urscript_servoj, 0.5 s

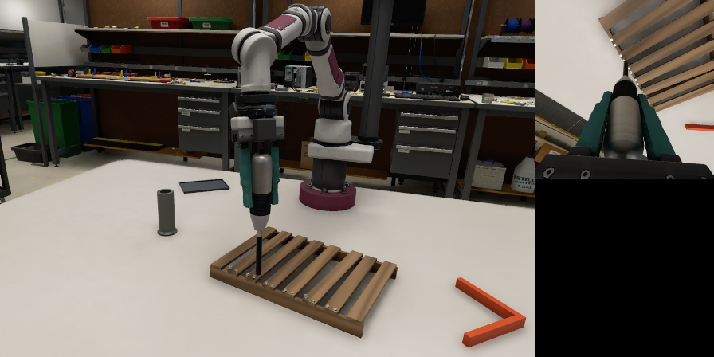R joints 9 43 65 -13 77 -73, 533 -47 190, 14 12 -98, -64 77 0, 36. Camera 1126 136 428, -91 -27 -31, -29 96 3
servoj([0.1525, 0.7574, 1.1277, -0.2192, 1.3389, -1.2787])
rq_move(141)

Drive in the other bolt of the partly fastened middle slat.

servoj([0.1526, 0.7554, 1.1269, -0.2203, 1.3418, -1.2793])
rq_move(173)
